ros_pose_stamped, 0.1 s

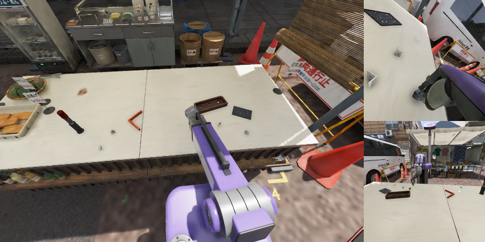R 520 -44 800, -1 1 -100, -45 -89 -1, 0, tips 16 42 121, 23 55 121, 6 56 122, -8 29 64, -17 31 57. Base. Head -5 54. Camera 29 165 1653, 59 -5 -81, -9 -100 0
pose: {position: {x: 0.5196, y: -0.0441, z: 0.7998}, orientation: {x: -0.973, y: 0.230, z: 0.005, w: 0.005}}
gripper: {position: 0.0000}
thumb: {thumb_x: 0.0156, thumb_y: 0.0419, thumb_z: 0.1208}
index: {index_x: 0.0231, index_y: 0.0553, index_z: 0.1213}
middle: {middle_x: 0.0064, middle_y: 0.0558, middle_z: 0.1222}
ring: {ring_x: -0.0077, ring_y: 0.0285, ring_z: 0.0642}
little: {little_x: -0.0168, little_y: 0.0313, little_z: 0.0567}
base: {forward: 0.0000, left: 0.0000, turn_left: 0.000}
head: {pan: -0.088, tilt: 0.942}

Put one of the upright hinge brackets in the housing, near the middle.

pose: {position: {x: 0.5200, y: -0.0434, z: 0.8103}, orientation: {x: -0.973, y: 0.230, z: 0.005, w: 0.005}}
thumb: {thumb_x: 0.0158, thumb_y: 0.0464, thumb_z: 0.1195}
index: {index_x: 0.0226, index_y: 0.0533, index_z: 0.1213}
middle: {middle_x: 0.0064, middle_y: 0.0539, middle_z: 0.1212}
ring: {ring_x: -0.0088, ring_y: 0.0294, ring_z: 0.0641}
little: {little_x: -0.0168, little_y: 0.0313, little_z: 0.0597}
